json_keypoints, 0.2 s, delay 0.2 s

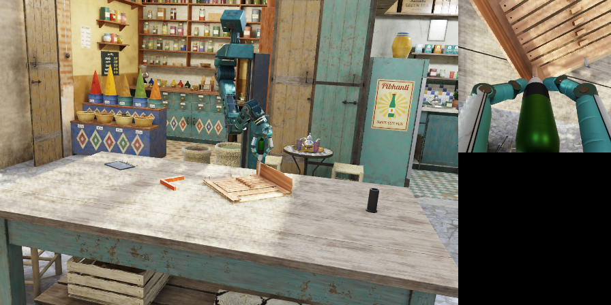R -46 462 144, 1 -1 -100, 78 -62 1, 26, tips 0 -20 151, 19 11 151, -18 11 151. Base. Camera 468 2332 605, -18 -96 -23, -98 17 5
{"arm": {"points": [-47.5, 463.4, 264.4, -64.3, 476.4, 144.1, -28.6, 448.2, 144.7], "thumb": [0.0, -19.6, 151.4], "index": [19.4, 11.2, 151.3], "middle": [-18.4, 10.6, 151.2]}, "base": [0.0, 0.0, 0.000]}

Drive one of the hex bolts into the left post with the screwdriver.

{"arm": {"points": [-47.7, 462.9, 262.8, -58.5, 471.3, 142.6, -34.6, 452.4, 143.0], "thumb": [2.0, 6.4, 136.4], "index": [-15.6, -10.8, 124.2], "middle": [15.6, -1.4, 128.2]}}
